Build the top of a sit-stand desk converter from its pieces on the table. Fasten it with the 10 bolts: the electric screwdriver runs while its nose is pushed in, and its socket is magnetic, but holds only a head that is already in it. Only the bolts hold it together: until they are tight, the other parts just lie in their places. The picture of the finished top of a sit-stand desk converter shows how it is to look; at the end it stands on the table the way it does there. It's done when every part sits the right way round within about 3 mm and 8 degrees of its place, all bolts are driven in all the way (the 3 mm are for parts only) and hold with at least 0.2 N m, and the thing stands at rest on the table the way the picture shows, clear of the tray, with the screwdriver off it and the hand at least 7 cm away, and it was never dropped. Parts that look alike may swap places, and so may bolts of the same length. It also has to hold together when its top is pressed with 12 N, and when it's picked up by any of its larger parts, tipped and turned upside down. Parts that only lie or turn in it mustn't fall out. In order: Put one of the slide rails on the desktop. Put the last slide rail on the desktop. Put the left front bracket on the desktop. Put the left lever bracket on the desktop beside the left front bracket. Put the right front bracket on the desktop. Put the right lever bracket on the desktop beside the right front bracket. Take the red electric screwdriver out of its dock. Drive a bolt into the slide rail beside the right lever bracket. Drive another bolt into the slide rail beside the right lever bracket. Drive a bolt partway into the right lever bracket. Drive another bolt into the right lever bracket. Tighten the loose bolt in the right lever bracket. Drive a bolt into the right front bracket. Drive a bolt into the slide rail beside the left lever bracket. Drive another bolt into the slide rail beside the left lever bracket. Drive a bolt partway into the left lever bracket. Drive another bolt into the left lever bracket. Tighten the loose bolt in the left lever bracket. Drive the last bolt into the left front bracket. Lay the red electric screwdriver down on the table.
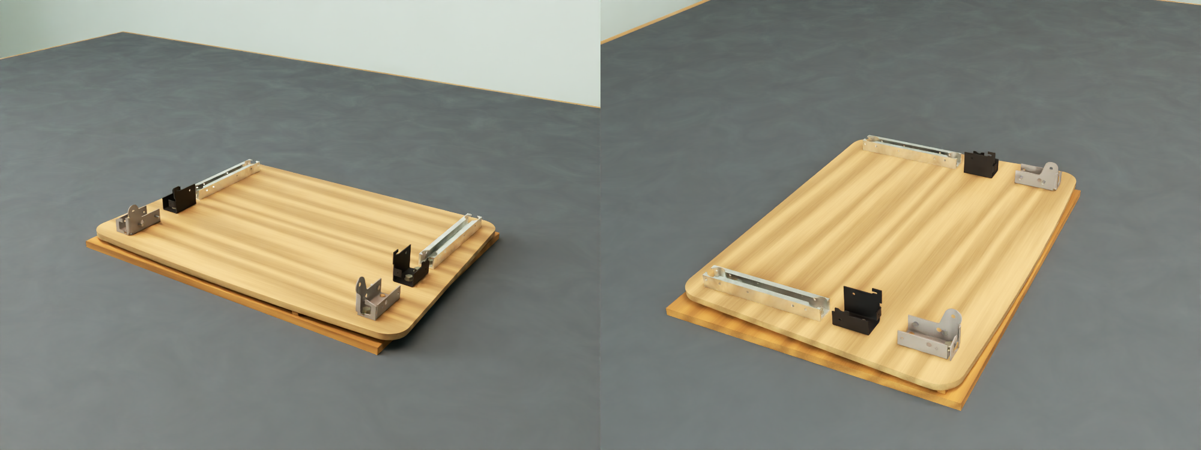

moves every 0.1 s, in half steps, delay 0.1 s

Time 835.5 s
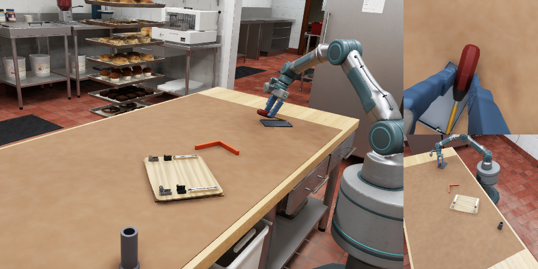C521 R589642702459590486459496591030e649546629

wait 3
R501496498
hold
hold
R502496497
hold
hold
R501496498
hold
R503496499
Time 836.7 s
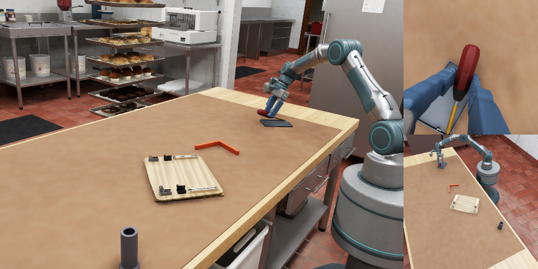C521 R589642702459590486459496591030e649546629

hold
R505496498
hold
hold
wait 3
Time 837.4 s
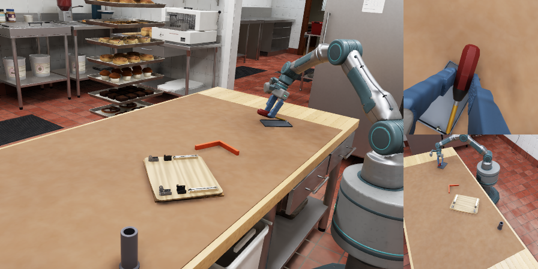C521 R589642702459590486459496591030e649546629

R501498498495498497500
R499498497490496494500
R501496498498500499500
R503494499516506509500
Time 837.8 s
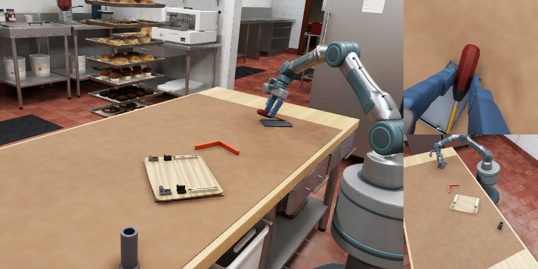C521 R589642702462590481458501591030e648549631

R504492497520508509500
R504496497
R499494497503502499500
R496488495
